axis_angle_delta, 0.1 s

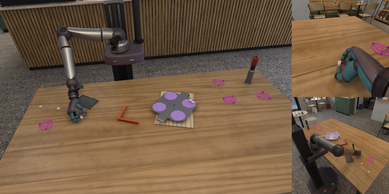R 515 -259 -1, 32 48 -82, 83 -56 0, 15, tips 18 25 106, 17 68 108, 7 44 70, -10 40 62, -21 40 56. Base. Camera 1453 87 877, -78 5 -62, 10 99 -4

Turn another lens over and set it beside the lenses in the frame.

position: -0.1 0.1 0.0; rotation: -0.84 0.54 0.00 2.5; gripper: 1.5; thumb: 0.0 0.0 0.0; index: 0.0 0.0 0.0; middle: 0.0 0.0 0.0; ring: 0.0 0.0 0.0; little: 0.0 0.0 0.0
base: 0.0 0.0 0.0
